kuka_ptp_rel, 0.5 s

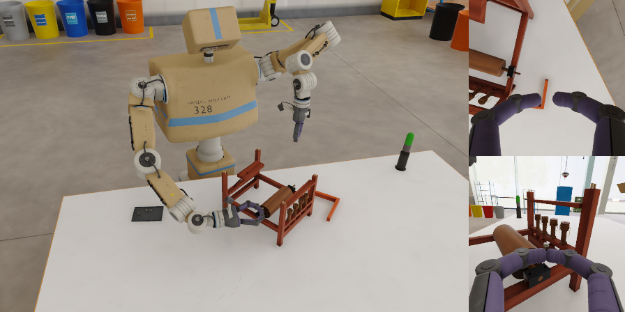R joints 57 18 -86 44 5 54 150, 533 -24 113, 22 98 0, 98 -22 0, 0, tips 0 -7 130, 0 5 130. L joints 136 27 -118 113 -69 33 127, 359 220 247, 0 0 -100, -70 71 0, 13, tips 0 15 131, 0 -14 130. Torso joints 456. Base. Camera 1350 -554 1006, -74 37 -56, 45 89 1

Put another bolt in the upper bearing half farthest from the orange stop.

R: PTP_REL {A1 -0.71, A2 -2.68, A3 0.11, A4 -5.38, A5 -0.17, A6 3.23, A7 -0.84}
L: GRIP(12.6)
